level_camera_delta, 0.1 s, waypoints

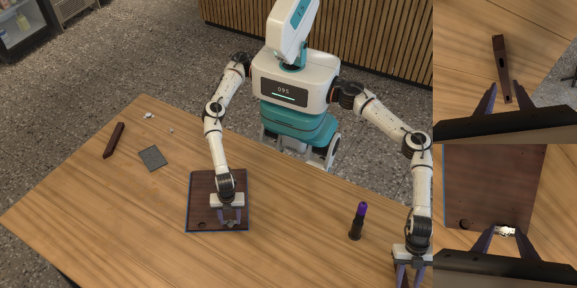R -91 1441 893, 0 100 0, 100 0 -3, 56. L 507 1417 586, -4 95 -32, 99 0 -13, 46. Base. Camera 1479, -8 74 67, 99 10 0

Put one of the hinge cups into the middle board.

R501501502500500500490 L500500500501500500500 B500500500
